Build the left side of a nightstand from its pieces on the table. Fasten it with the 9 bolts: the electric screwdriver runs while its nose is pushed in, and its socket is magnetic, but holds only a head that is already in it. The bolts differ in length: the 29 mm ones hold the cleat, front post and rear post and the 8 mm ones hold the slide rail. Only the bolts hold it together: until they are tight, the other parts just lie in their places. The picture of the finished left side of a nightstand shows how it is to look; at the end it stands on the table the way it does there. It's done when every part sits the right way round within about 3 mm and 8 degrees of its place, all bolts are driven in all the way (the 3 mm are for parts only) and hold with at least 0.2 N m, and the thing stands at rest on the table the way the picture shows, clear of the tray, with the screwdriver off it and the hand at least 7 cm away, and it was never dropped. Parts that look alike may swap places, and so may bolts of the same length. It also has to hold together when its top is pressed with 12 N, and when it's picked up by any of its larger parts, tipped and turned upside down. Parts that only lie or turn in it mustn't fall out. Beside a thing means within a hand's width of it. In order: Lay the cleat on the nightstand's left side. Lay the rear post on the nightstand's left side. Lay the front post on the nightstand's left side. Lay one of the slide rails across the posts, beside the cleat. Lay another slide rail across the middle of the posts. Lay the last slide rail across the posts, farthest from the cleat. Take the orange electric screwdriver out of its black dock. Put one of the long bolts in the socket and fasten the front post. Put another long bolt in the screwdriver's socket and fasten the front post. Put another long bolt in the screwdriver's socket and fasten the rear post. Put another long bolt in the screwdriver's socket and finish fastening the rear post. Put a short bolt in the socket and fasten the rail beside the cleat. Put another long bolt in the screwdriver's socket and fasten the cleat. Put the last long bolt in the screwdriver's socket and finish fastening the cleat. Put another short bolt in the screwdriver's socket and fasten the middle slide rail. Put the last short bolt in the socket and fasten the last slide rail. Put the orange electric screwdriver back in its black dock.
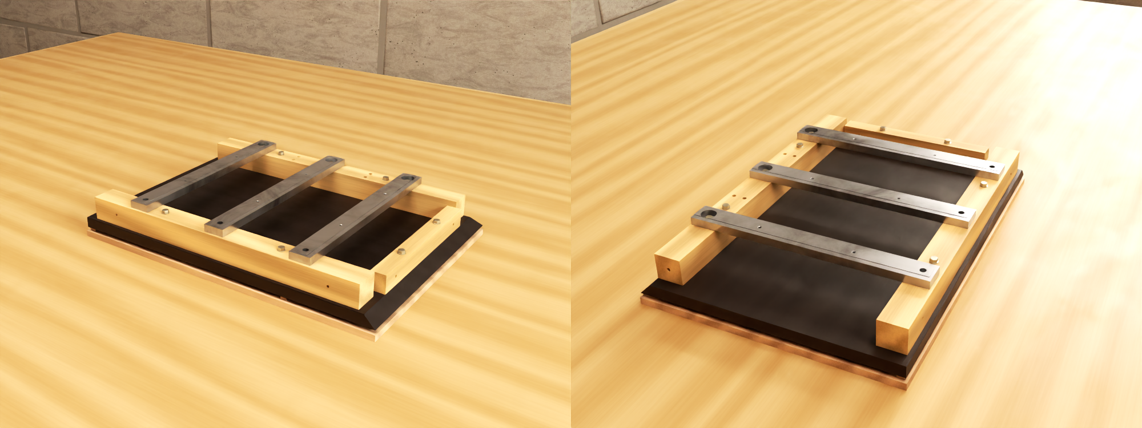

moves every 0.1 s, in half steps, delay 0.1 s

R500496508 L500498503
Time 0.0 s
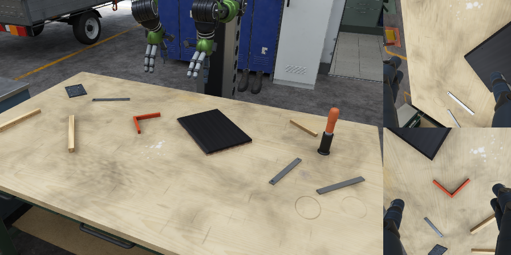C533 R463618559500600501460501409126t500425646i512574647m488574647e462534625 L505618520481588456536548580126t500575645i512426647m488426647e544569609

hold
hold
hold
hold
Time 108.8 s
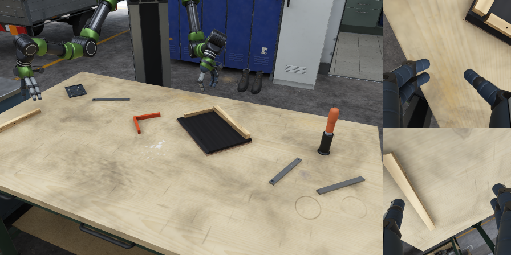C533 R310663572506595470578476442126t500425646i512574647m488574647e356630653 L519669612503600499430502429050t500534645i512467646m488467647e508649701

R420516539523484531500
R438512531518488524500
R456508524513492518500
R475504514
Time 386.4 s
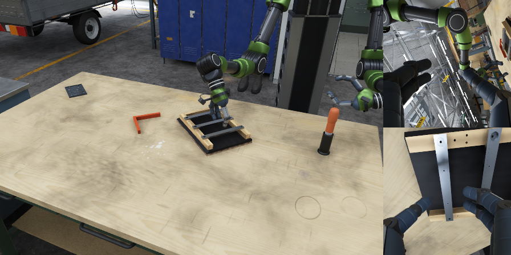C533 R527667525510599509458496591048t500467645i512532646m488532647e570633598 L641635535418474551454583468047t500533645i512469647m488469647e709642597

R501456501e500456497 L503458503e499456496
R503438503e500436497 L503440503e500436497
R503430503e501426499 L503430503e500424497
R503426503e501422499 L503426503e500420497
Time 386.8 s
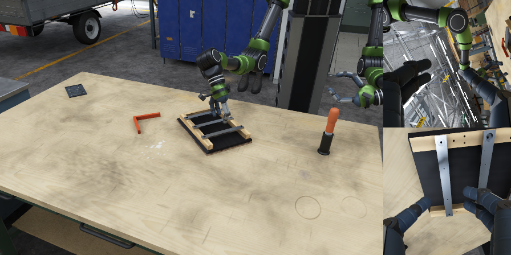C533 R527660525510599509458496591048t500467645i512532646m488532647e570626598 L641629535418474551454583468047t500533645i512469647m488469647e709635597

R501430501e501424499 L501430501e500422497
R503442500e501432499 L501444501e500432497
R504462501 L503462503e500448497
R503480503
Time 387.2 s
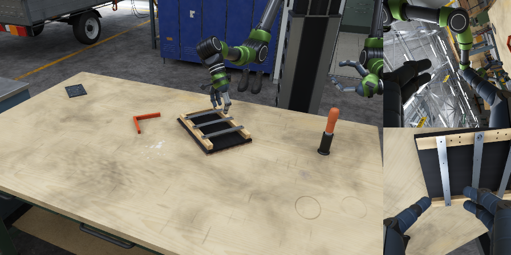C533 R527650525510599509458496591048t500467645i512532646m488532647e570616598 L641618535418475551454583468047t500533645i512469647m488469647e709625597

L503492503
hold
hold
hold
hold
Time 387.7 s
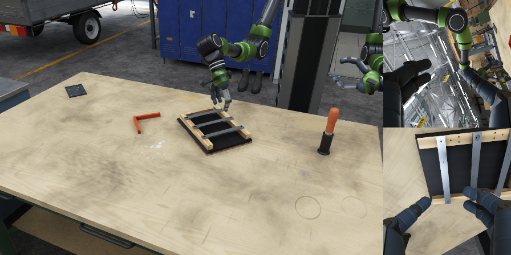C533 R527649525510599509458496591048t500467645i512532646m488532647e570614598 L641617535418474551454583468047t500533645i512469647m488469647e709623597

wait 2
Lt500503500i500497500m500497500
L501498499496502496500
L500498494490504493500t500505500i500495500m500495500
L499498487484506487500t500507500i500492500m500493500
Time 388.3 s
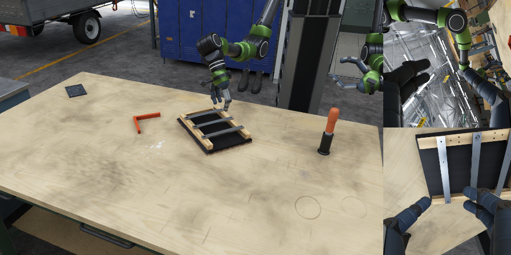C533 R527648525510599509458496591048t500467645i512532646m488532647e570614598 L641617535418477552455583467052t500535645i512466647m488466647e709623596

L497498483477508483500t500504500i500495500m500495500
L494496477470508476500t500511500i500489500m500489500
L493496476466510472500t500504500i500496500m500495500
L491496475465510470500t500511500i500489500m500489500
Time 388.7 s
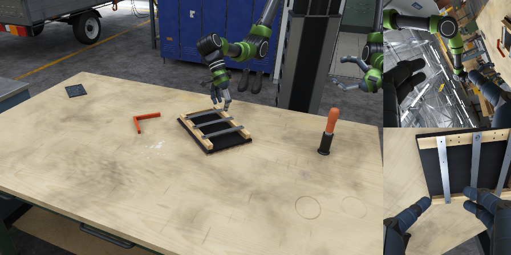C533 R527648525510599509458496591048t500467645i512532646m488532647e570614598 L640617531419494558463582457070t500544645i512457647m488457647e707620591

L491496475465512470500t500504500i500496500m500496500
L490498473465512470500t500511500i500489500m500489500
L490496473465512470500t500504500i500496500m500496500
L491496475463512469500t500511500i500489500m500489500
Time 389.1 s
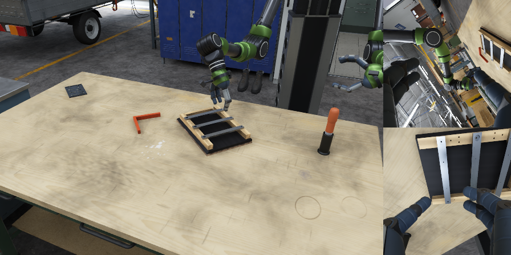C533 R527648525510599509458496591048t500467645i512532646m488532647e570614599 L638618527424519562473578443087t500553646i512448647m488448647e704617584

L490496476462510470500t500504500i500495500m500495500
L490496476462510470500t500512500i500488500m500488500
L490498476465512470500t500517500i500485500m500483500
L490498473465512470500t500514500i500488500m500486500
